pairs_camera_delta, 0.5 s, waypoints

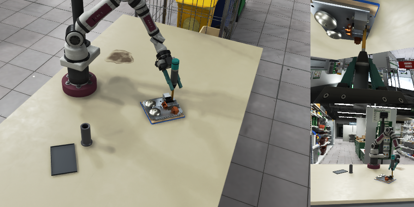R 95 -77 1562, 35 92 -17, 89 -27 36, 33. Camera 1820, 7 -76 -64

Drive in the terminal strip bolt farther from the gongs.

position x=-1 y=+5 z=+1 rotation rx=+0.8 ry=+1.3 rz=-1.2 grip=-33
